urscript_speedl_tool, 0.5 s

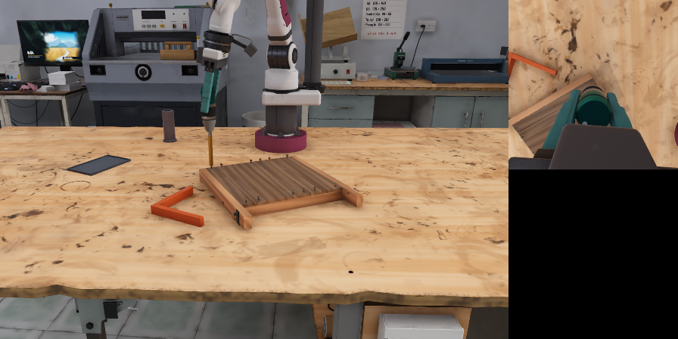R -115 190 1029, -20 98 4, 21 0 98, 35. Camera 384, 0 33 94, 100 1 0

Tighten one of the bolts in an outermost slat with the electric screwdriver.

speedl(in_tool([-0.002, 0.000, 0.013, 0.00, 0.00, 0.00]), a=5)
rq_move(174)
